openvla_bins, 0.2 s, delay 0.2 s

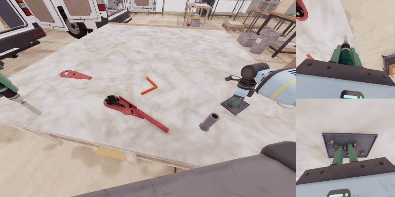R 522 26 597, 13 74 66, 71 -54 46, 17. L -495 -27 343, 0 66 75, -74 50 -44, 30. Base. Head -10 49. Camera 489, 0 -65 -76

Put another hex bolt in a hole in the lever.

128 128 128 128 128 128 1 128 128 128 128 128 128 0 128 128 128 128 128
